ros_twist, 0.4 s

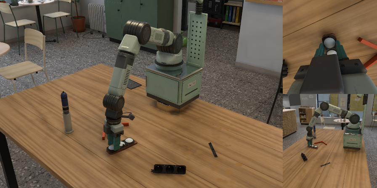R 535 76 32, 6 -1 -100, -18 -98 0, 40. Camera 1294 986 883, -65 -62 -45, -69 73 -1

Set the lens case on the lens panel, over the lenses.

twist: {linear: {x: 0.000, y: 0.001, z: 0.016}, angular: {x: 0.00, y: 0.00, z: 0.00}}
gripper: {position: 0.040}
